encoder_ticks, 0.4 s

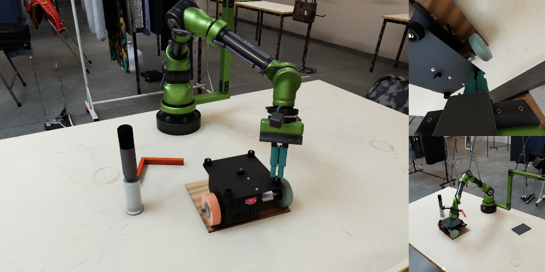R joints 24 44 48 85 145 -70 97, 540 19 121, 28 -19 -94, 63 78 3, 6. Camera 1000 -427 557, -77 42 -49, 47 88 2
2316,2544,2591,3012,3699,1250,3156,6

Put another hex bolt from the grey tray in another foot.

2312,2547,2590,3007,3700,1247,3157,0
